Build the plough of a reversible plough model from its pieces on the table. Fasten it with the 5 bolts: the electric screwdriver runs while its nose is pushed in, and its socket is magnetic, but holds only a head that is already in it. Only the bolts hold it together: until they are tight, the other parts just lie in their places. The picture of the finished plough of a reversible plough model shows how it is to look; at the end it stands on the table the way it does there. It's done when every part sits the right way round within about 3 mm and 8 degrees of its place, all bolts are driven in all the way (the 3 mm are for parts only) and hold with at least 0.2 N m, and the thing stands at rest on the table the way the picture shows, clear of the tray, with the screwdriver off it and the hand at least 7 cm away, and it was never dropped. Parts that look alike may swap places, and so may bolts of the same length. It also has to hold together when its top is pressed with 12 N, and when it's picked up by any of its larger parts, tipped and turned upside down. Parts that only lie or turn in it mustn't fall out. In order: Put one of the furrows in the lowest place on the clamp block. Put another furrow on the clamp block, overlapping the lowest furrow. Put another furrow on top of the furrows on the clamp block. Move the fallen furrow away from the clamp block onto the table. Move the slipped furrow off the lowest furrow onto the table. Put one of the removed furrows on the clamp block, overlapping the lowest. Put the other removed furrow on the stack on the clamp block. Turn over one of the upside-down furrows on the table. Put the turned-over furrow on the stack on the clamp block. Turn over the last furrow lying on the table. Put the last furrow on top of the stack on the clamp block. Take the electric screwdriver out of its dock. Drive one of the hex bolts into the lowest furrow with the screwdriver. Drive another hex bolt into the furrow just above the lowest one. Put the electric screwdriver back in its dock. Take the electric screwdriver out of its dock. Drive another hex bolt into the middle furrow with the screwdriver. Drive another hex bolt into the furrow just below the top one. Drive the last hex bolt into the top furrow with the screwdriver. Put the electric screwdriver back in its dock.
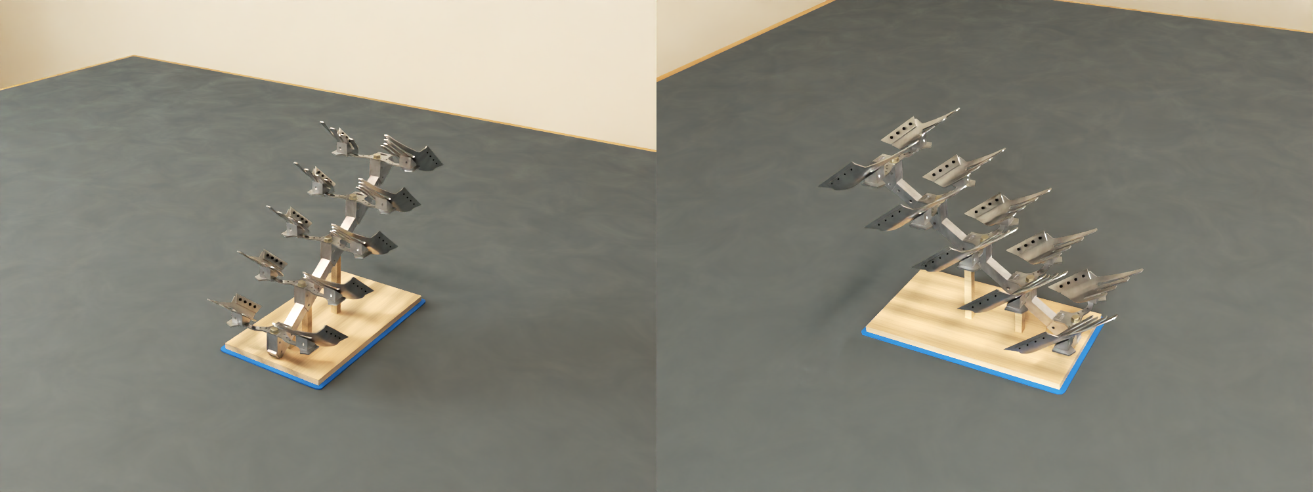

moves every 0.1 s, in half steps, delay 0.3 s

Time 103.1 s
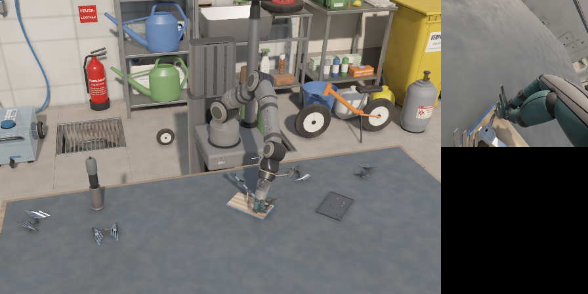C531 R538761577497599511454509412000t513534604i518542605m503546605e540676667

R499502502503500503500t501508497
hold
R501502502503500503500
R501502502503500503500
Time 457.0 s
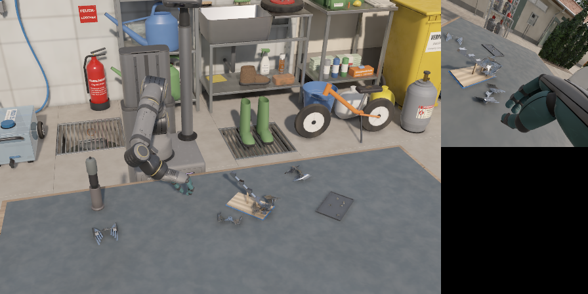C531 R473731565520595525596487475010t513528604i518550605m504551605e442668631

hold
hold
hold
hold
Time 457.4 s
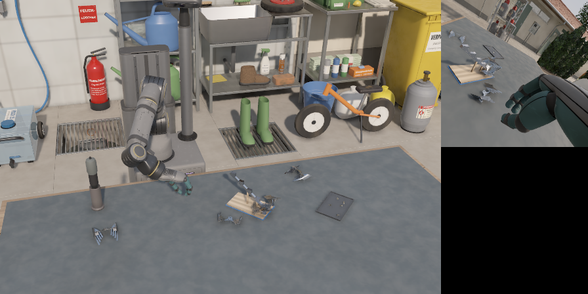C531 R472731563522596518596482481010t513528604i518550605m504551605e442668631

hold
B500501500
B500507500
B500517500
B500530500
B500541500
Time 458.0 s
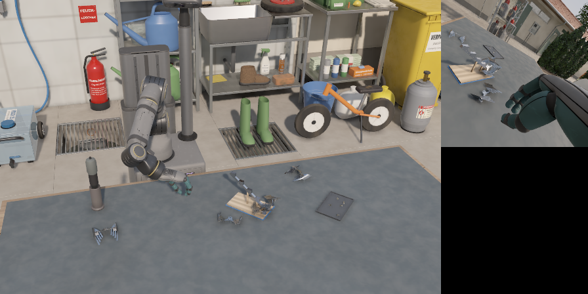C531 R472731563522596518596482481010t513528604i518550605m504551605e442668631

B500551500
B501559500
B501565500
B501569500
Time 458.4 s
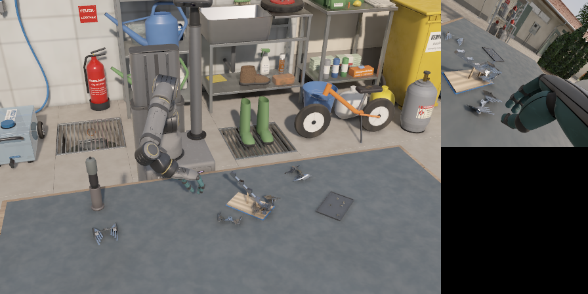C531 R484731567522596518596482481010t513528604i518550605m504551605e453668634

B500570500
B500569500
B500565500
B501560500
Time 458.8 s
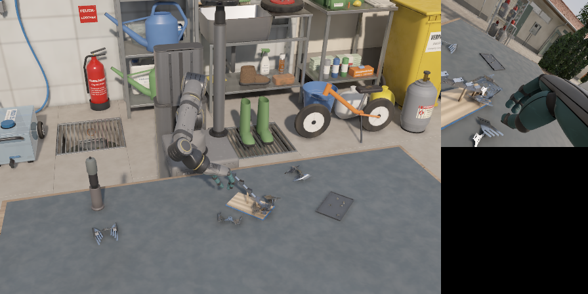C531 R511731574522596518596482481010t513528604i518550605m504551605e478668641

B501553500
B500543500
B500532500
B500520500
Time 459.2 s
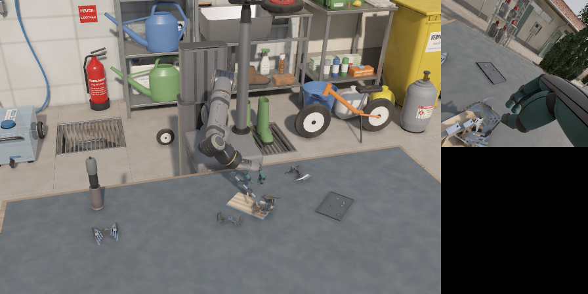C531 R536731581521596518596482481010t513528604i518550605m504551605e503668648

hold
hold
hold
hold
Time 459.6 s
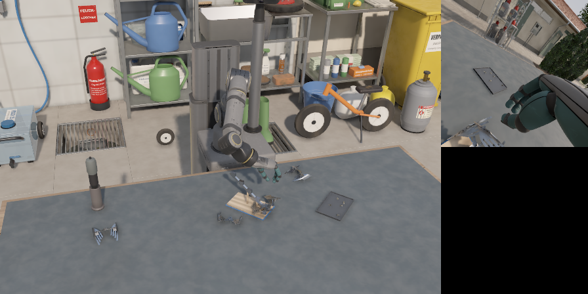C531 R548731584521596518596482481010t513528604i518550605m504551605e517668651

hold
hold
hold
hold
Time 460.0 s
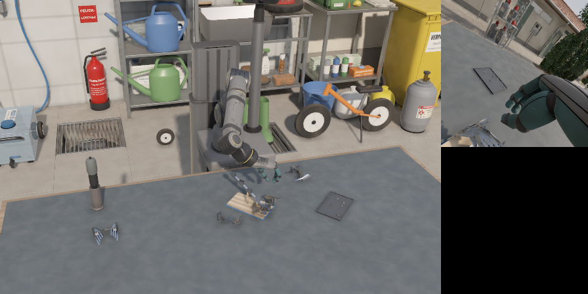C531 R547731584522596518596482481010t513528604i518550605m504551605e518668651

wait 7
R500506500
R500516500
R500534500
R500552500
R500558500
R500552500
R499536502
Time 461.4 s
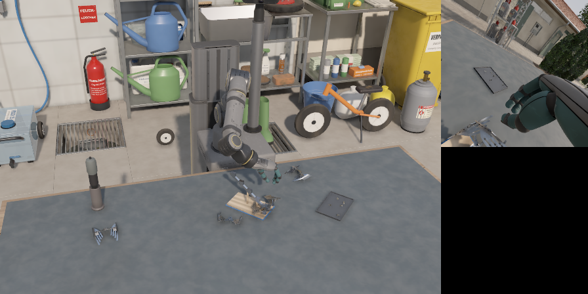C531 R547733584522596518596482481010t513528604i518550605m504551605e518668651

hold
hold
hold
hold
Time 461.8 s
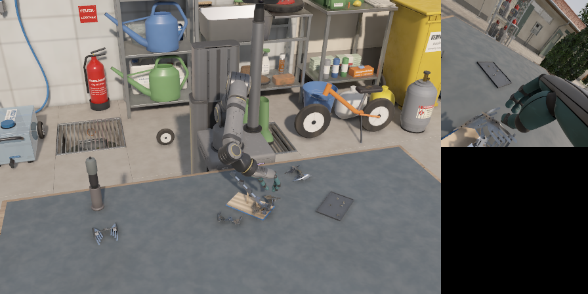C531 R547742584522596518596482481010t513528604i518550605m504551605e518670648

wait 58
R502504499
R504508499
R508518500499500498500
R513526501
R513532503498502499500
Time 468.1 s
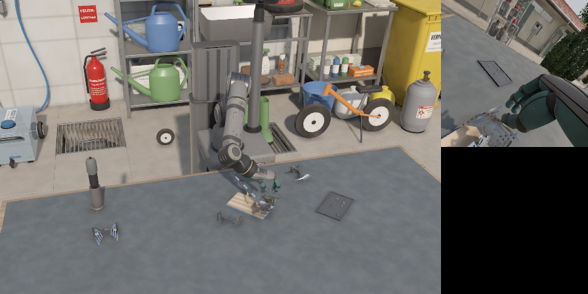C531 R547743584522596518596482481010t513528604i518550605m504551605e518670648

R513534503
R511530503
R509526502
R507522502
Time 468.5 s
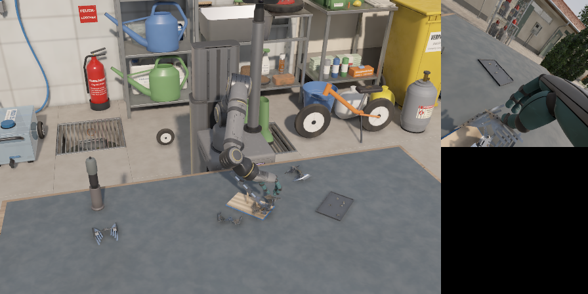C531 R549746584522596518596481481010t513528604i518550605m504551605e518671647

R505520503
R505518503
R502514501
hold
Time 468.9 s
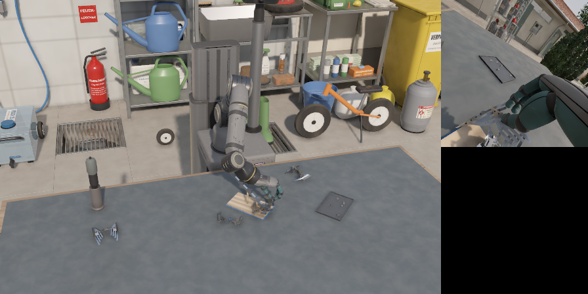C531 R551751584522596517596481480010t513528604i518550605m504551605e519672646

R500504500
hold
R500500500
hold
